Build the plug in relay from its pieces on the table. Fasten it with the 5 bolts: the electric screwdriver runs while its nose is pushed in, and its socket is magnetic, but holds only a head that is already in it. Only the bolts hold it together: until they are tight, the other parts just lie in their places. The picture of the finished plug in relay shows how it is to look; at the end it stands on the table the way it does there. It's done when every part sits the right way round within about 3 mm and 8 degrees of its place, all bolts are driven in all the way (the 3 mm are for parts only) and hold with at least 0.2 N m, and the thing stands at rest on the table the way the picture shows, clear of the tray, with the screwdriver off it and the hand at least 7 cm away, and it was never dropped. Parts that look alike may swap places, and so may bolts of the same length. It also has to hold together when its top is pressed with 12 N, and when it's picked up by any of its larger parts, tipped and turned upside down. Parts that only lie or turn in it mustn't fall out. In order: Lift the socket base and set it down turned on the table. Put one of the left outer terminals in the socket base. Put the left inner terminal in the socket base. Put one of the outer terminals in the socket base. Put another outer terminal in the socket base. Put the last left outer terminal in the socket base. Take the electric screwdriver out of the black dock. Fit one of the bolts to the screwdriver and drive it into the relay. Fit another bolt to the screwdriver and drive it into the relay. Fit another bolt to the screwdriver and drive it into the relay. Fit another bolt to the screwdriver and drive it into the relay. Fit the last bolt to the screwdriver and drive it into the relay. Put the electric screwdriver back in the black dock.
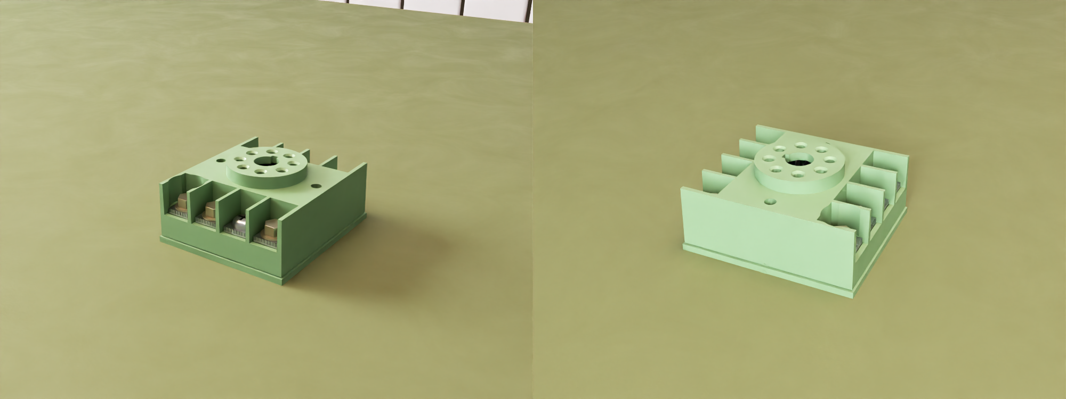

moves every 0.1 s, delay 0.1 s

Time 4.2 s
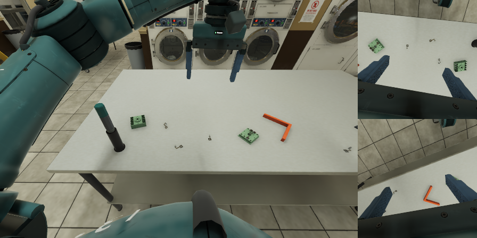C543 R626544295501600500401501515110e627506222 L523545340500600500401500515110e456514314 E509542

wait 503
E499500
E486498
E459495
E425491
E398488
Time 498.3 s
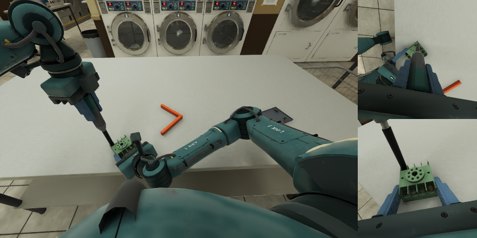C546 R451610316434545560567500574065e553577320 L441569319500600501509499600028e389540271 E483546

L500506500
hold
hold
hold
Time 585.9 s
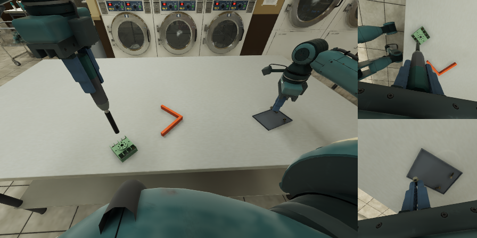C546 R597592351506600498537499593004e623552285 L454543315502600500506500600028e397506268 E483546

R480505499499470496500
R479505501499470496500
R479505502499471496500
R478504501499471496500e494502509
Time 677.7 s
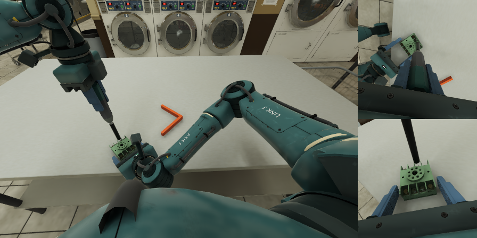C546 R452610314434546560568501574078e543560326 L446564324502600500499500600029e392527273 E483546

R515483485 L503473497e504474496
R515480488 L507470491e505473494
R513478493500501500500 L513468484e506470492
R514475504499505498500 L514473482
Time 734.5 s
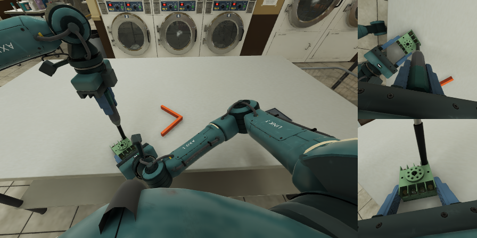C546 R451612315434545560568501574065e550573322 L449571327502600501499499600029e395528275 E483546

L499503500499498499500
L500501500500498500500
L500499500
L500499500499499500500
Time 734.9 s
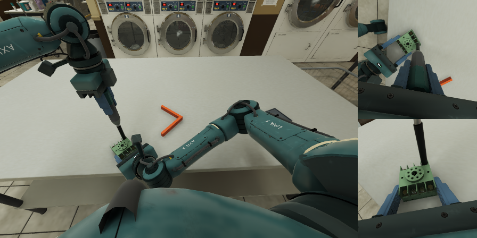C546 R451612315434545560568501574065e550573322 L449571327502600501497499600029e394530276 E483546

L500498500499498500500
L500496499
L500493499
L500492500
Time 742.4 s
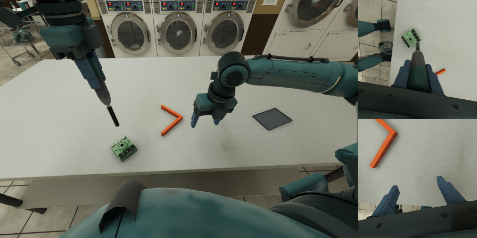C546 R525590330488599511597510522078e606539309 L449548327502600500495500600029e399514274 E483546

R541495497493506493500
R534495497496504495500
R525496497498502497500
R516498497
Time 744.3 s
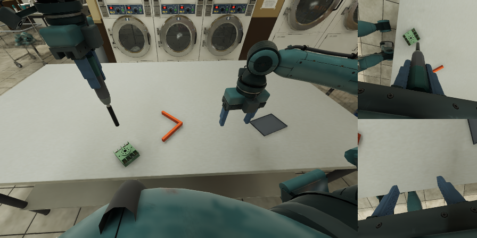C546 R548587328499600501599501512078e617538297 L449548327502600500495500600029e399513274 E483546

hold
R500499500
hold
hold
B500502498
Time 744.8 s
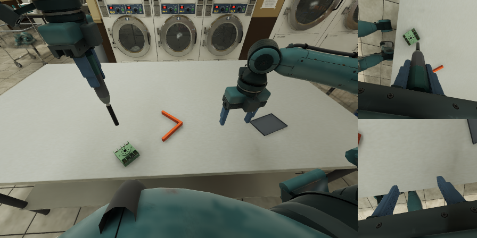C546 R548586328499600501599501512078e616538297 L449547327502600500495500600029e399513273 E483546

B501507493
L500499499 B502513486
B503519480
B504525474
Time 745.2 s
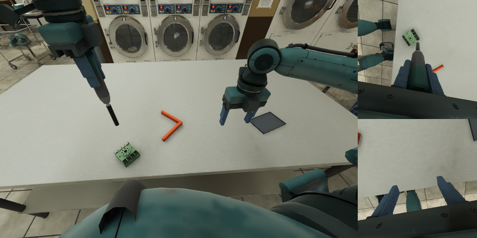C546 R548586328499600501599501512078e616538297 L449547327502600500495500600029e399513273 E482546

B505529470
B506532466
B506534465
B506534465
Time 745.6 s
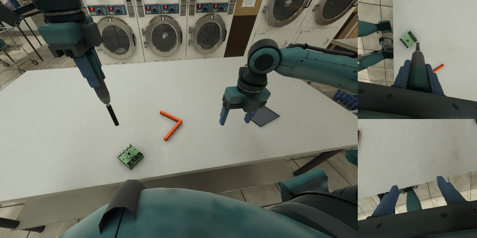C546 R548586328499600501599501512078e617538297 L449547327502600500495500600029e399513274 E483546

B505532466
B505529468
B504526473
B503521478
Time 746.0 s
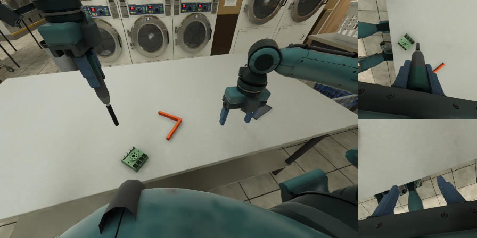C546 R548586328499600501599501512078e617538299 L449547327502600500495500600029e400513273 E483546

B502515484
B502508491
hold
hold
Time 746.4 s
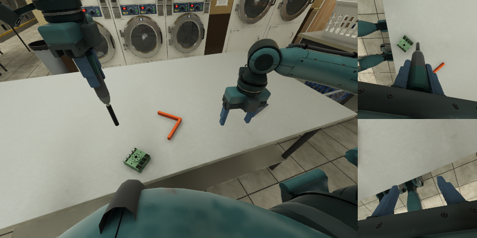C546 R548586328499600501599501512078e617538297 L449547327502600500495500600029e399513274 E483546

hold
hold
hold
hold
L500499500
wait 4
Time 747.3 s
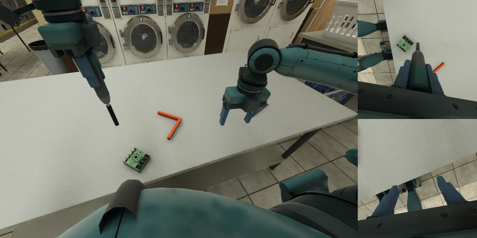C546 R548586328499600501599501512078e616538297 L449547327502600500495500600029e399513273 E483546

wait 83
E504500
E521497
E550492
E584486
E614482
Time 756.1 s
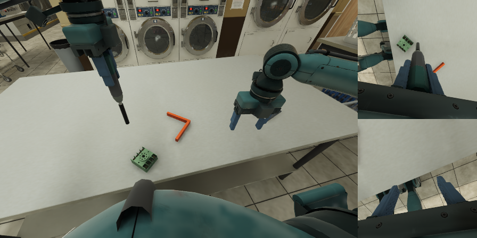C545 R559587321499600501600501500078e624538282 L461548332502600500507500600029e405513285 E490545

E634478
E640477
E634478
E615481
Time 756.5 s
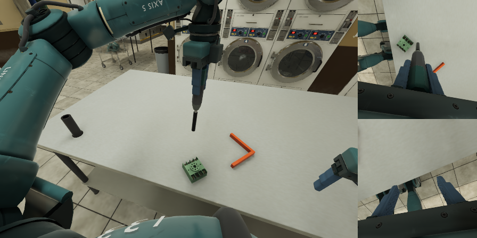C540 R600589274500600501584501446078e633540206 L523550336502600499560500580029e451515327 E522539

E586486
E550492
hold
hold
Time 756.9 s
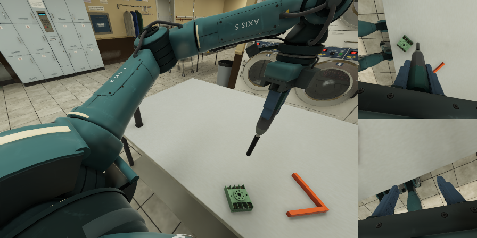C536 R610590236500600501559501420078e617541161 L560551321501600498584500554029e489516338 E543536

hold
hold
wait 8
L497499502
L491499507e488494502
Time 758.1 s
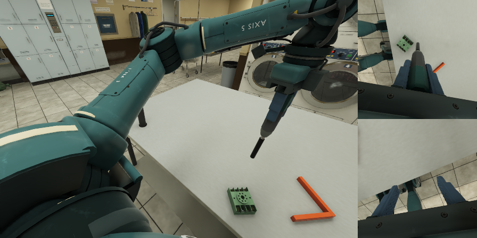C536 R610590234500600501558501419078e616541159 L562551320501600498585500552029e491516338 E544536

L483499514500499500500
L474498522500497500500e471497508
L467498527500496500500
L462497528500494500500
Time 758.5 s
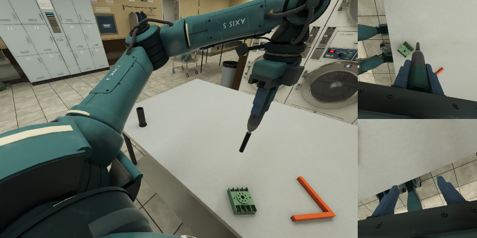C536 R610590234500600501558501419078e616541159 L553551328501600498584500555029e482515341 E544536

L462496528500491501500
L463495529500490501500e463500503
L464494530501489500500e463495500
L465494528501487500500
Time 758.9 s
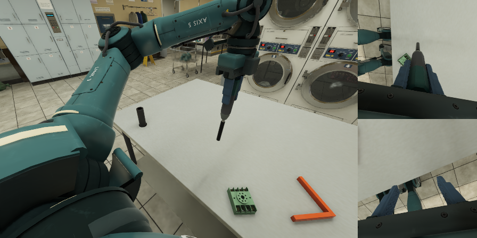C536 R610590234500600501558501419078e616541159 L536550340501600498576500566029e465516344 E544536

L465495527500486500500
L465497527500486500500
L465497528500485500500
L465496527500484501500
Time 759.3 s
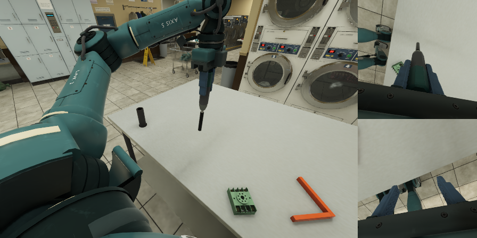C536 R610591234500600501558501419078e616541159 L520549353502600499560499580029e451518343 E544536

L466495527500484501500
L467496527501484500500
L466496526501484500500
L467495526500484500500e482503494
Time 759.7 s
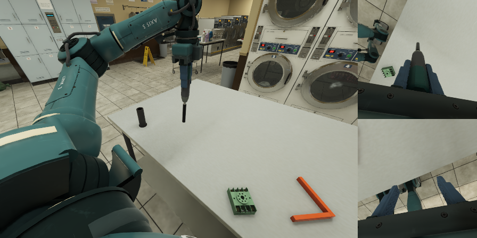C536 R610591234500600501558501419078e616541159 L505547365502600500538499592029e441522342 E544536

L467495526500484500500
L466495526501484500500
L465495526501484500500
L466495526500484500500e489500495
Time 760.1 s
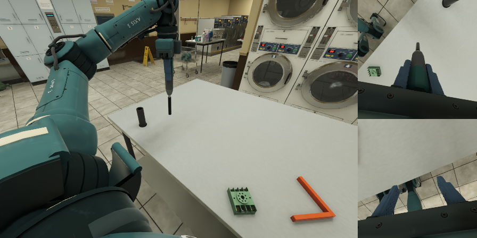C536 R610590234500600501558501419078e616541159 L490545376502600501514499599029e433523340 E544536

L467496527500485500500
L466497528500486500500e493497496
L465498528500487500500
L464498529501488500500
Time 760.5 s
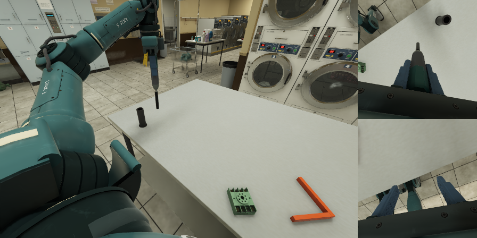C536 R610591234500600501558501419078e616541159 L477545387502600500494500600029e430524338 E544536

L463500529501489500500
L464502529500491500500
L465504529500492500500
L467508528501494500500
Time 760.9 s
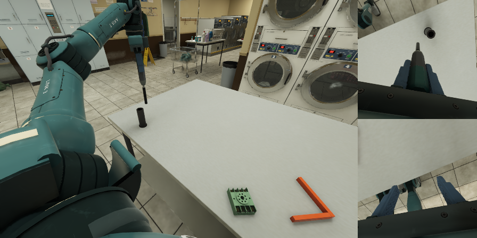C536 R610591234500600501558501419078e616542159 L458545401503600501476500597029e430524338 E544536

L473513522501497501500
L484518514501499501500
L493519507
L498515502500500500500
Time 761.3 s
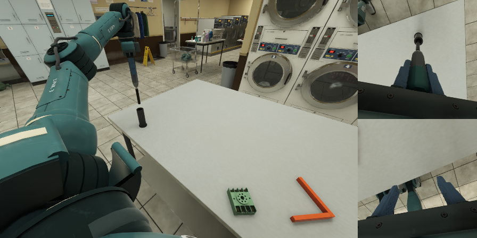C536 R610591234500600501558501419078e616542159 L448552409503600502471499596029e433524340 E544536

L500509500
L501504499
hold
hold
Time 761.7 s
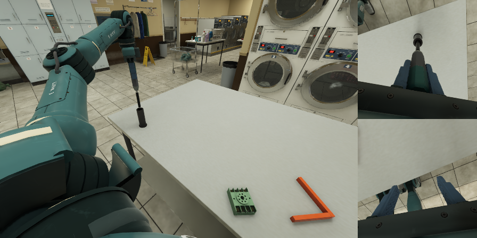C536 R610591234500600501558501419078e616542159 L448556409503600501471499596029e431526340 E544536

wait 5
L500500500
L499506500
L498515499
L498523499
L500527499
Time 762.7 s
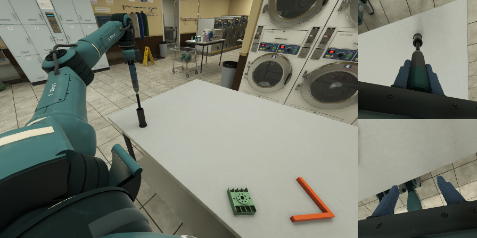C536 R610591234500600501558501419078e616542159 L448559409503600502471499596029e430528339 E544536

L501528499
L500528499
L500527499
L500526499
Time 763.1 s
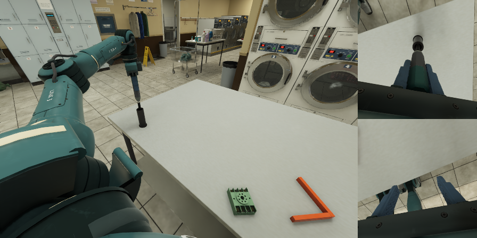C536 R610591234500600501558501419078e616542159 L448572409503600502471499596029e425533338 E544536

L501521499
L500515499
L499511500
L499510500
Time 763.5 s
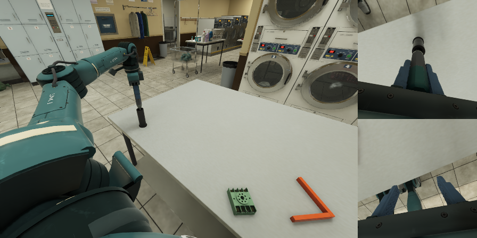C536 R610591234500600501558501419078e616542159 L448582408503600502471499596029e423537337 E544536

L500509500
L500508499
L500504499
hold
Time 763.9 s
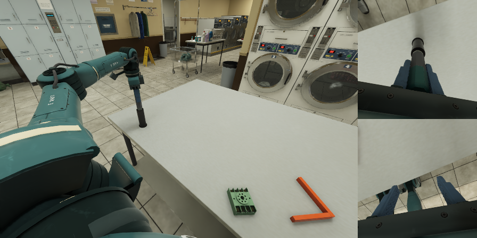C536 R610591234500600501558501419078e616542159 L447587409502600502471498596029e423538337 E544536

hold
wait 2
L500500498499500500523
L500501498
hold
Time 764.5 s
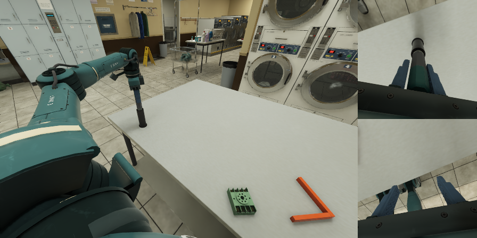C536 R610591234500600501558501419078e616542159 L447587409502600503472498596033e422538337 E544536

hold
hold
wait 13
L500498500
L500492500
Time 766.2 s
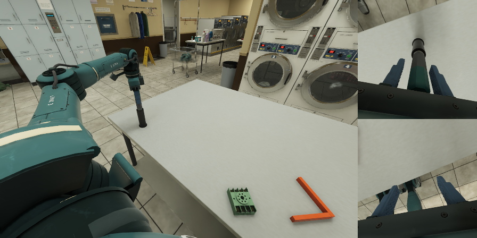C536 R610591234500600501558501419078e616542159 L447587408502600502471499596052e422538337 E544536

L500485501
L500478501
L501474501
L501473501
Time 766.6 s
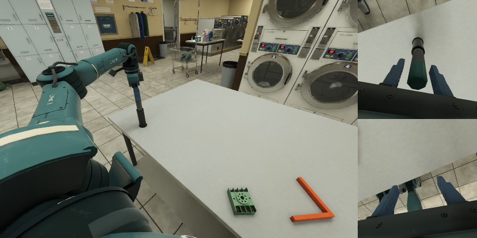C536 R610591234500600501558501419078e616542159 L447581409503600502471499596052e423537337 E544536

L500474500
L500474500
L501473500
L501475500
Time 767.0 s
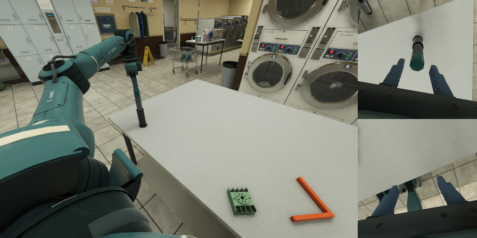C536 R610591234500600501558501419078e616542159 L447570409503600502471499596052e426533339 E544536

L500478500
L500484500
L500490500
hold
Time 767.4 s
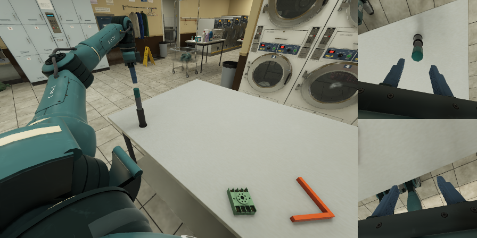C536 R610591234500600501558501419078e616542159 L448559409503600502471499596052e429529340 E544536

hold
hold
hold
hold
